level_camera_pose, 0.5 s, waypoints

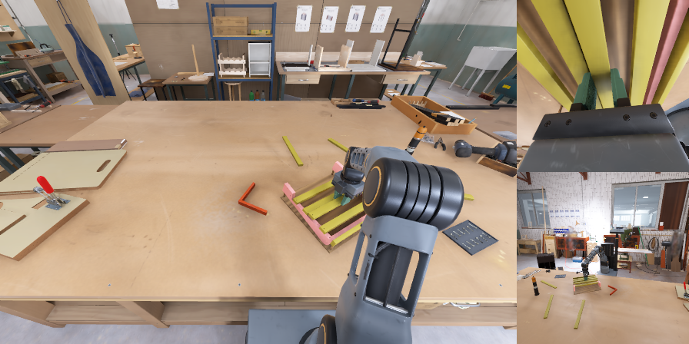R 323 542 486, 0 100 0, 50 0 -87, 26. Base. Camera 1382, 0 65 76, 100 0 0
R581636372500600500550500413026 B500500500

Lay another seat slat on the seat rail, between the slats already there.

R581637372500600500550500413000
